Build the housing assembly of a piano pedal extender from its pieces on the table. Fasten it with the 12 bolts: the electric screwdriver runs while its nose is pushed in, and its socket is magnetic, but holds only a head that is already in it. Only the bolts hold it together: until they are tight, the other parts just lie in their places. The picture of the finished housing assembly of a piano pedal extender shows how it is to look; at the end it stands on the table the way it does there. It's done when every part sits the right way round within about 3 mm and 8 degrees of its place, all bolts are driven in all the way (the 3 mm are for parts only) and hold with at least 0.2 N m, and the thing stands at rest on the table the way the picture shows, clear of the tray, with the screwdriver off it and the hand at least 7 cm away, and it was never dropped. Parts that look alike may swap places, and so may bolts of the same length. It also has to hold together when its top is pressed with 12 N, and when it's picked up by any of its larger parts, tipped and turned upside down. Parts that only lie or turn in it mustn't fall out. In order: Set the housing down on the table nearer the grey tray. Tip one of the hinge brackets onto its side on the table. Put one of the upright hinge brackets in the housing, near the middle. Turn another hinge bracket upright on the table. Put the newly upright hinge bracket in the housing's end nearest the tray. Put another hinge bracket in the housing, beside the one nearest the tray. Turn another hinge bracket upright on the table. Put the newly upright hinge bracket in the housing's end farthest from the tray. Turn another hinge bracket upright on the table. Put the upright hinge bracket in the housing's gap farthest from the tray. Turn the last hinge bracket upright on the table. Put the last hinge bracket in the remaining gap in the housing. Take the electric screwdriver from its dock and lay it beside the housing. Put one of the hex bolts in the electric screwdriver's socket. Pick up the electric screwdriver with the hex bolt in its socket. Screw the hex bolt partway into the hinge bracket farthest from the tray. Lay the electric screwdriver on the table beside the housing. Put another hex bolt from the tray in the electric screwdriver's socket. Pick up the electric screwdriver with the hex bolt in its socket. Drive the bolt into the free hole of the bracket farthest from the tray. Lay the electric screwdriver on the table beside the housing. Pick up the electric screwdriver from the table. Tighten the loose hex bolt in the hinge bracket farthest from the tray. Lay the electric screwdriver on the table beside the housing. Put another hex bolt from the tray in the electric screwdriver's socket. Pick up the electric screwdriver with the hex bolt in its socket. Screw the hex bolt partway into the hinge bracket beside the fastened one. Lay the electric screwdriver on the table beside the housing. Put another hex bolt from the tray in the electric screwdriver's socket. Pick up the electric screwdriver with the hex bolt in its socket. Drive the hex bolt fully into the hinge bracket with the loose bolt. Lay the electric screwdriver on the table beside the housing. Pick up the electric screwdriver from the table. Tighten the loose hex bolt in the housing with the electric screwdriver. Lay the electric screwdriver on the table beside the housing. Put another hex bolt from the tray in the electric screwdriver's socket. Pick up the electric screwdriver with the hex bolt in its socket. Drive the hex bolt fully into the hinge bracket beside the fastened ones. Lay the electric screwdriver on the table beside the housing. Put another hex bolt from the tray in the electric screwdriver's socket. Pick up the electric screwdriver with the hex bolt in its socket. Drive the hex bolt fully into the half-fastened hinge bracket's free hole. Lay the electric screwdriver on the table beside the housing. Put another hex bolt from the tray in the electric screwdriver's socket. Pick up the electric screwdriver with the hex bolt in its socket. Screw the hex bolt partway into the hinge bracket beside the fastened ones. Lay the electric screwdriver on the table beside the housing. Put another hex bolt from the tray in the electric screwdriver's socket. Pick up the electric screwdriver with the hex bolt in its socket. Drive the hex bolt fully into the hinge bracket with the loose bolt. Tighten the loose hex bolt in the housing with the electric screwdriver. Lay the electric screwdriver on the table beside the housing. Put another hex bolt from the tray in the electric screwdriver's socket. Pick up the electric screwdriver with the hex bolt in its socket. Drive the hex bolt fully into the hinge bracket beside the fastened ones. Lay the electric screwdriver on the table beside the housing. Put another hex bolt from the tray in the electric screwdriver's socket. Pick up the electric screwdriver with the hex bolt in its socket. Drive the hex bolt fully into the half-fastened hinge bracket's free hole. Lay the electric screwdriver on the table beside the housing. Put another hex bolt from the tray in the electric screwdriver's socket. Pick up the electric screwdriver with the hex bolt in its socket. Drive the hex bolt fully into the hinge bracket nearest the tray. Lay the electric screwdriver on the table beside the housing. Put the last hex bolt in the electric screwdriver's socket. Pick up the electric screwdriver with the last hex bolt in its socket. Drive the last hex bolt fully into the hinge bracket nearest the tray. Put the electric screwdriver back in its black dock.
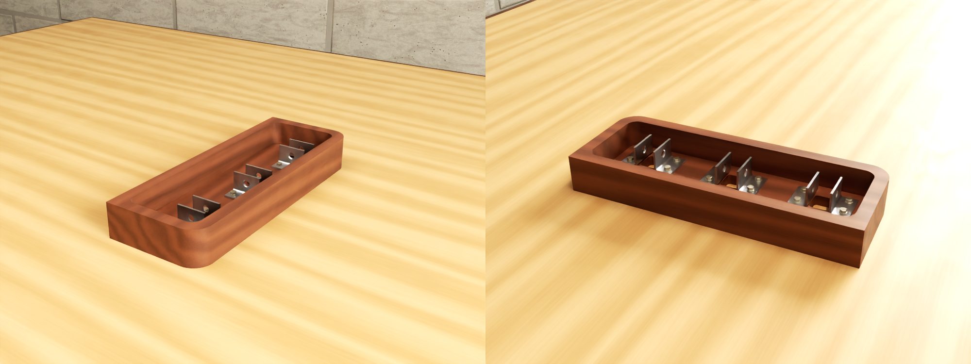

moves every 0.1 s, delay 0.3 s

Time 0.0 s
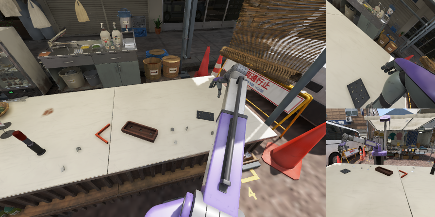C542 R593625437499600500477500597093t515490622i521603619m504605623r487605619l472601598e593581389 E487543

R500499499
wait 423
R500494499
R500487499
R500479500
R500472500e500472500
R500467500e500466500
R500463499e500460499
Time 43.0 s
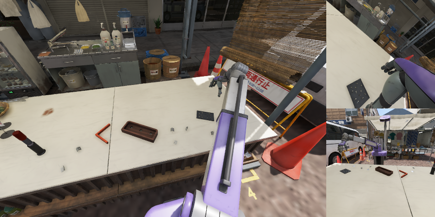C542 R593622437499600500477500597093t515490622i521603619m504605623r487605619l472601598e593579389 E487543

R500464499e500461499
R500464499e499461498
R500466499e499462499
R500471499e499467498
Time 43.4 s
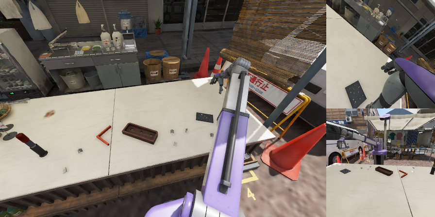C542 R591618435499600500477500597093t515490622i521603619m504605623r487605619l472601598e591577387 E487543

R500478499e499474498
R500486499e499481498
Re499489499
hold
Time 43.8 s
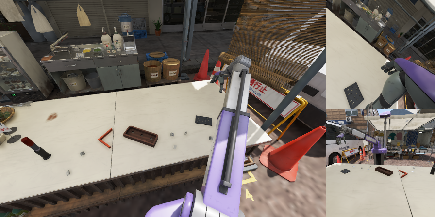C544 R588619429499600499478500598093t515490622i521603619m504605623r487605619l472601598e588578381 E487543

hold
hold
hold
hold
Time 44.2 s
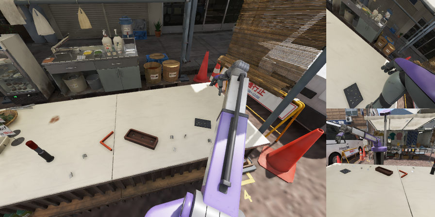C543 R590629435499600499478500597093t515490622i521603619m504605623r487605619l472602598e590586387 E487543

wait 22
E506509
E519527
E532545
E534548
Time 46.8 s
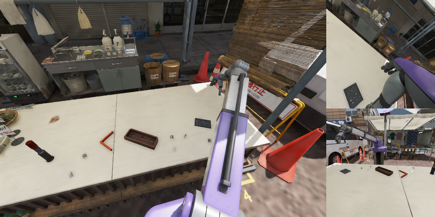C543 R590629435499600499478500597093t515490622i521603619m504605623r487605619l472602598e590586387 E487543

hold
hold
hold
hold
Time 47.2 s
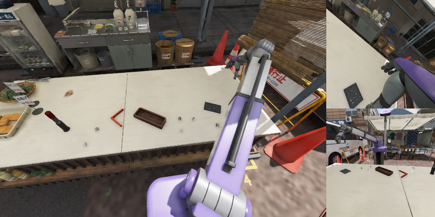C550 R611616425499600500487500599093t515490622i521603619m504605623r487605619l472602598e606574377 E493552

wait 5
Rt500498500i500503499m500501500
Rt500490498i500511495m500507497r500503498l500501499
Rt500481493i500519489m500516491r500509495l499507496
Rt501477486i500523483m500522485r500521486l498513490
Rt500482486i500517484m500521483r500521485l497518483
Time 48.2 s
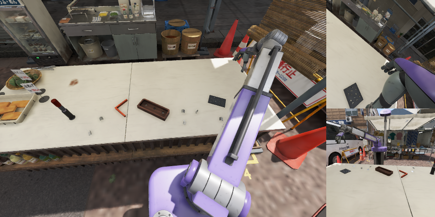C555 R620618422499600500491500600093t515490622i521604619m504605623r487605619l472602598e614575374 E495554

Rt500490489m500512488l497516483
Rr500505495
Rt500499497m500501498r500505495
Rl500502497
